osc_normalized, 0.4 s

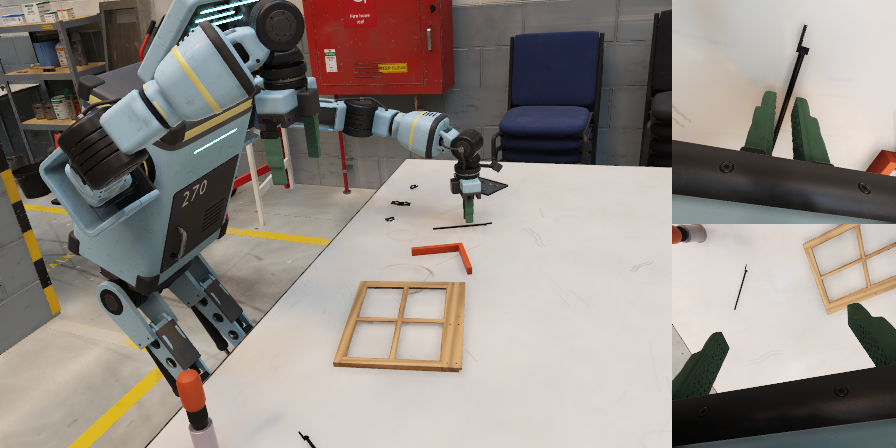R 529 -291 452, 0 0 -100, 0 100 0, 110. L 622 441 29, 0 0 -100, 41 -91 0, 16. Base. Camera 977 -1073 755, -41 81 -42, 91 40 -11

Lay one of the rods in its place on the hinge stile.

[0.000, 0.000, 0.000, 0.000, 0.000, 0.000, -1.00, 0.003, -0.016, -0.039, 0.000, -0.001, -0.052, 0.71, 0.000, 0.000, 0.000]
